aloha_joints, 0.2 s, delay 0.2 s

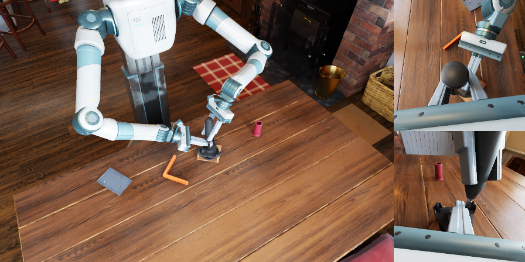R joints 61 28 -115 98 -49 -20 -67, 555 75 92, 39 82 -42, 90 -43 0, 0. L joints 55 36 -69 106 74 -68 -23, 569 51 188, 5 -49 -87, -100 -9 -1, 37. Torso joints 836. Base. Camera 1318 -409 1220, -58 31 -75, 49 87 -2
[0.965, 0.626, -1.209, 1.851, 1.290, -1.194, -0.402, 0.29, 1.071, 0.488, -2.013, 1.718, -0.856, -0.350, -1.167, 0.00, 0.836, 0.000, 0.000, 0.000]

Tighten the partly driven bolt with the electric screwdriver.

[0.962, 0.625, -1.210, 1.847, 1.291, -1.192, -0.406, 0.00, 1.075, 0.484, -2.022, 1.714, -0.846, -0.349, -1.168, 0.00, 0.836, 0.000, 0.000, 0.000]
